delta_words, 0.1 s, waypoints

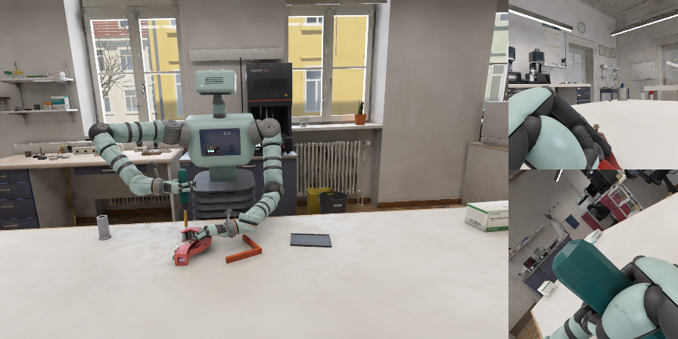R -240 298 1111, 83 3 56, 55 12 -83, 0, tips 11 38 101, 17 36 103, 3 38 102. L -223 464 970, -87 50 3, 31 50 81, 0, tips 17 -37 68, 15 -35 102, 5 -37 62. Base. Camera 515, -1 22 98, 100 3 0

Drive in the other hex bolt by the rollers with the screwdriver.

R down 2 tipright 1 open 1t515524486i498478485m501496497 L down 2 near 1 tipaway 0t500500500i500503499m500500500 B500499500
